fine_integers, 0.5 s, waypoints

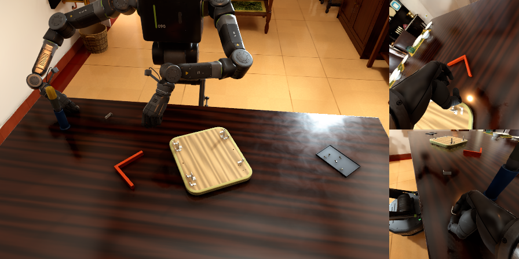R 301 -467 -3, -41 35 -85, 68 73 -3, 5, tips 17 33 106, 18 61 107, 7 44 74, -10 40 66, -21 39 60. L 541 -3 141, 0 0 -100, -87 50 0, 13, tips 18 -27 106, 17 -67 107, 7 -44 74, -10 -40 66, -21 -39 60. Base. Camera 1405 263 943, -73 -8 -68, -11 99 -1
30052,-46715,-301,-9678,-24109,-2407,484,1732,3259,10609,1798,6121,10741,667,4366,7448,-989,3994,6592,-2136,3906,5965,54075,-273,14090,15732,-27180,5,1325,1758,-2698,10624,1730,-6684,10737,656,-4362,7429,-996,-3999,6607,-2088,-3940,5981,0,0,0

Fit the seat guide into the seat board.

29991,-46743,-444,-9684,-24036,-2335,0,1732,3759,10609,1796,5619,10761,665,4369,7460,-954,4000,6656,-2119,3908,5969,54097,-296,14085,15728,-27179,1,1336,1753,-2692,10625,1719,-6666,10736,655,-4375,7402,-1002,-4079,6537,-2069,-3943,5996,2,-2,0
